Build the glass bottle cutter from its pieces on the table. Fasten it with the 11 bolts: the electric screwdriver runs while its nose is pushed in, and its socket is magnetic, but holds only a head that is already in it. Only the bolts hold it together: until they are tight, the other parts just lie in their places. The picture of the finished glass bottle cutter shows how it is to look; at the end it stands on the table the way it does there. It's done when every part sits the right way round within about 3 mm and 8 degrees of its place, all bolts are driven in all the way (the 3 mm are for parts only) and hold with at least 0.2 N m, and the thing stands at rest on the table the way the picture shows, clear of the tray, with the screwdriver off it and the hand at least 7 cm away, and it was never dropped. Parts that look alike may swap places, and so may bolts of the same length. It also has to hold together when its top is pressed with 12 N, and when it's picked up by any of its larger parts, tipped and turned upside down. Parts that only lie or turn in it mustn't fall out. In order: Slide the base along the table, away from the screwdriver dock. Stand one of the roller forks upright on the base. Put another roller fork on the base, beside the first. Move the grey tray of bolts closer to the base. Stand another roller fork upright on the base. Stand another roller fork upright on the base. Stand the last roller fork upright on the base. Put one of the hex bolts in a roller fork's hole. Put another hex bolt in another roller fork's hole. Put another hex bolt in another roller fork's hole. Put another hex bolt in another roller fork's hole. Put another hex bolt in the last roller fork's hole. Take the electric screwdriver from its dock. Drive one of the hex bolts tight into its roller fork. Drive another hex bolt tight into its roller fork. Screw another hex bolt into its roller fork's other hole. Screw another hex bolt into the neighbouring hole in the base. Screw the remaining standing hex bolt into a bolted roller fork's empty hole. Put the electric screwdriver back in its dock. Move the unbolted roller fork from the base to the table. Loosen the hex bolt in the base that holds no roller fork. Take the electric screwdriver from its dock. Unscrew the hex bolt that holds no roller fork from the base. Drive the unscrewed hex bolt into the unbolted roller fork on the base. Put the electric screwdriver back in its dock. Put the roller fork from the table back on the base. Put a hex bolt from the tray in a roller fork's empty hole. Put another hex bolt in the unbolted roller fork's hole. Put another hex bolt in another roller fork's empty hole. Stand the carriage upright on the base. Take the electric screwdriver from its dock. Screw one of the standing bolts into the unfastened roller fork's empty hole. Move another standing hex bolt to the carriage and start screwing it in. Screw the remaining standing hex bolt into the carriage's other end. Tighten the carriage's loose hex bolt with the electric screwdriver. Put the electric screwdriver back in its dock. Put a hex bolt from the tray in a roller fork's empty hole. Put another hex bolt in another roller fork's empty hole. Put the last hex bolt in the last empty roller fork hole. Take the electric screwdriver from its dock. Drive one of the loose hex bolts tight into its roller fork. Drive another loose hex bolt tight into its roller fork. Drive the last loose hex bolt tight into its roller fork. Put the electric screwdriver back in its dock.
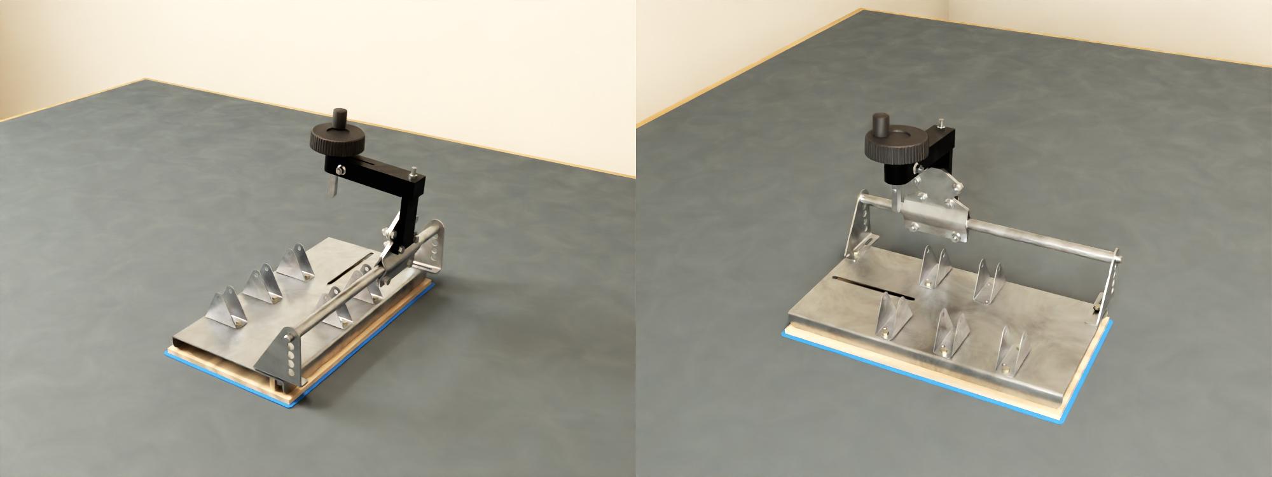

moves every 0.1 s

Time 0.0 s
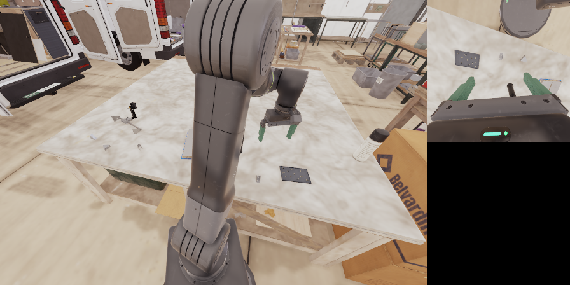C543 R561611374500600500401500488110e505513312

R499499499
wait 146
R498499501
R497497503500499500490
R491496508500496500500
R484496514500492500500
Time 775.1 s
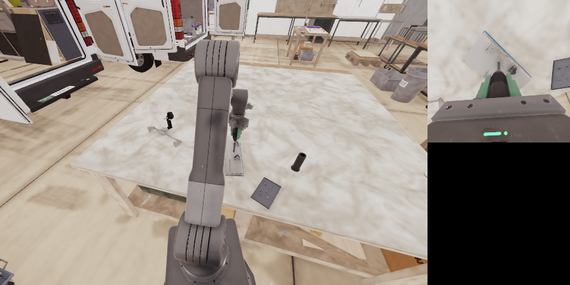C543 R529649420500600500571500429032e502534352

hold
hold
hold
hold
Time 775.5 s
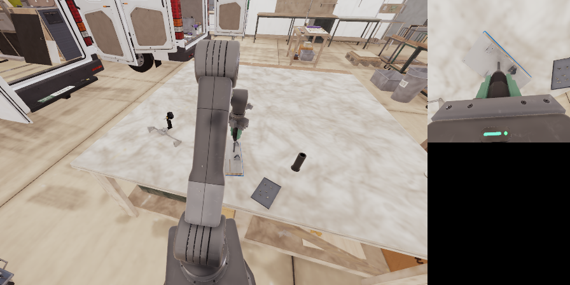C543 R529649420500600500571500429032e502534352

hold
hold
hold
hold
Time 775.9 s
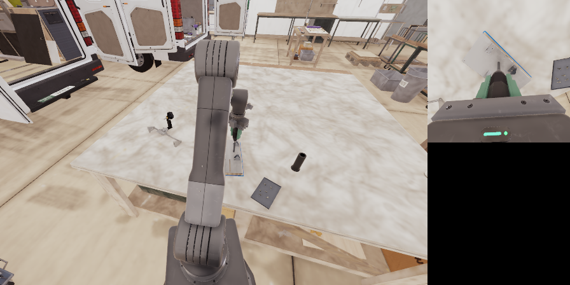C543 R529649420500600500571500429032e502534352

hold
hold
hold
hold
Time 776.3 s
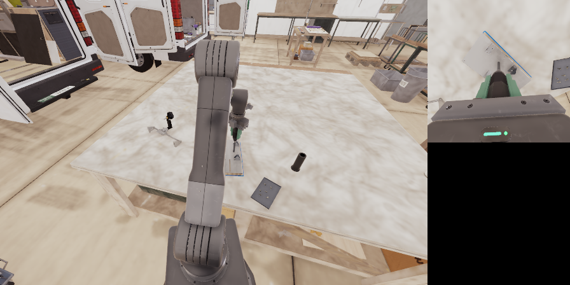C543 R529649420500600500571500429032e502534352

hold
hold
hold
hold
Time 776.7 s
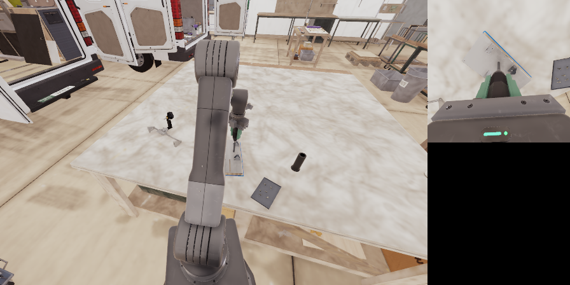C543 R529649420500600500571500429032e502534352

hold
hold
hold
hold
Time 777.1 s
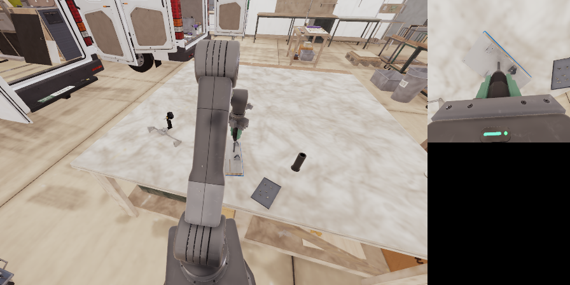C543 R529649420500600500571500429032e502534352

hold
hold
hold
hold
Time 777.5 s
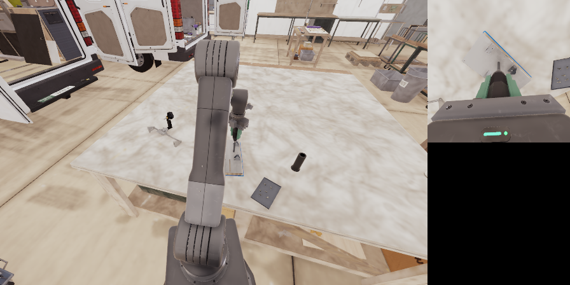C543 R529649420500600500571500429032e502534352

hold
hold
hold
hold
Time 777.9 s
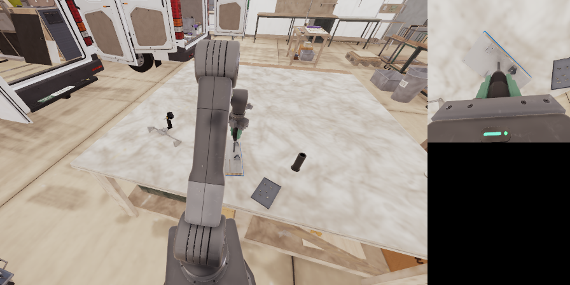C543 R529649420500600500571500429032e502534352

hold
hold
hold
hold
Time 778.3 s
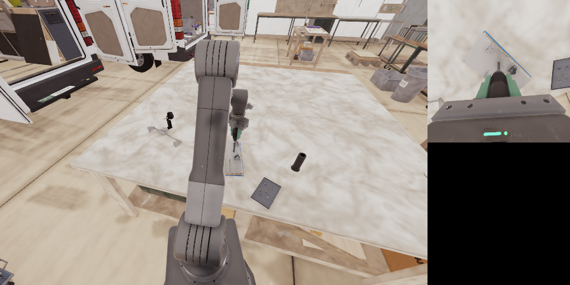C543 R529649420500600500571500429032e502534352

hold
hold
hold
hold
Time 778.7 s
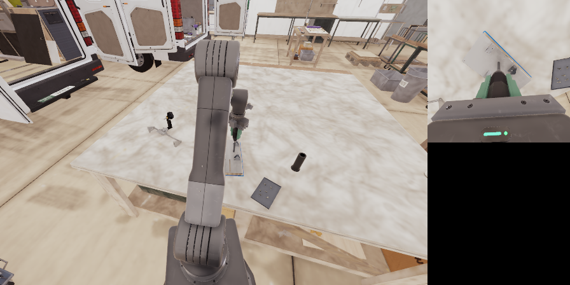C543 R529649420500600500571500429032e502534352

hold
hold
hold
hold
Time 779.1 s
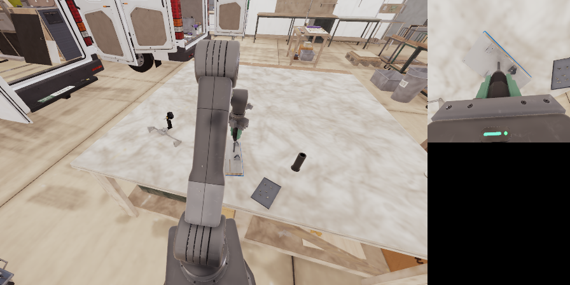C543 R529649420500600500571500429032e502534352

hold
hold
hold
hold
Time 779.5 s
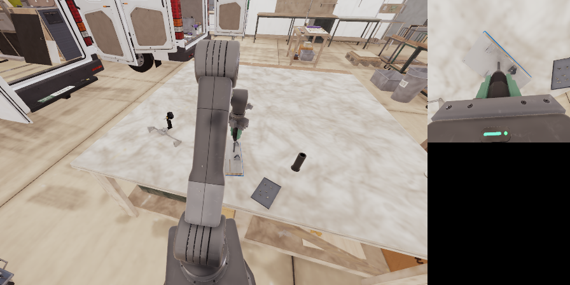C543 R529649420500600500571500429032e502534352

hold
hold
hold
hold
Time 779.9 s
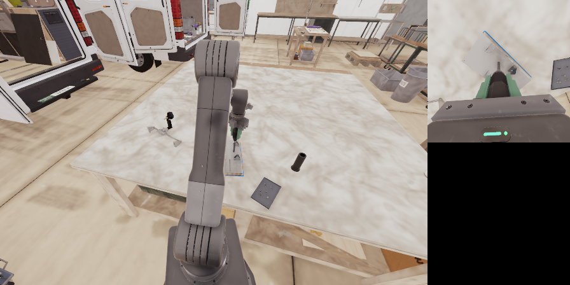C543 R529649420500600500571500429032e502534352

hold
hold
hold
hold
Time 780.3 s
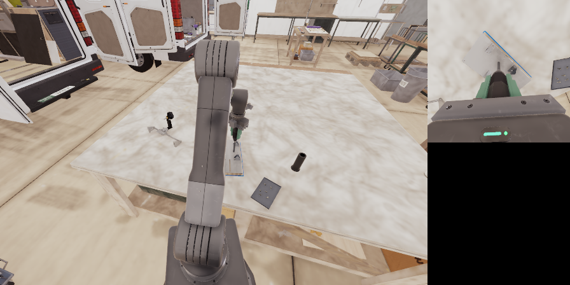C543 R529649420500600500571500429032e502534352

hold
hold
hold
hold
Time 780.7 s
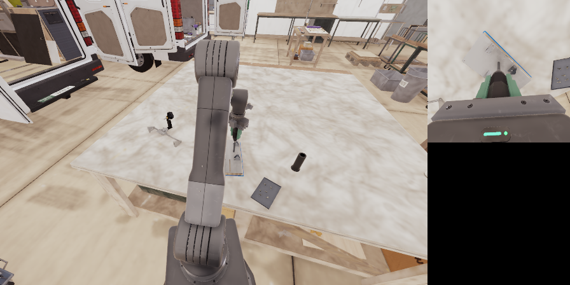C543 R529649420500600500571500429032e502534352

hold
hold
hold
hold
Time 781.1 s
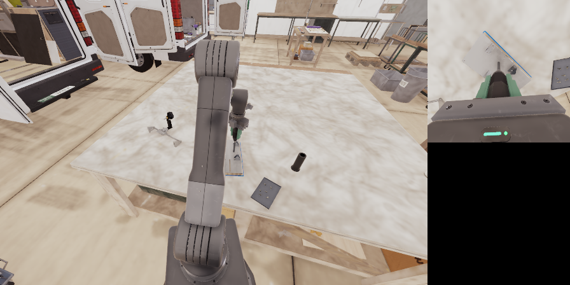C543 R529649420500600500571500429032e502534352

hold
hold
hold
hold
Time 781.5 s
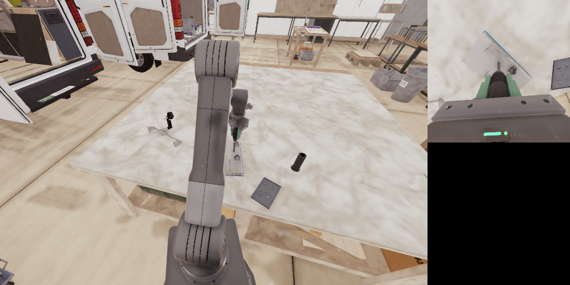C543 R529649420500600500571500429032e502534352

hold
hold
hold
hold
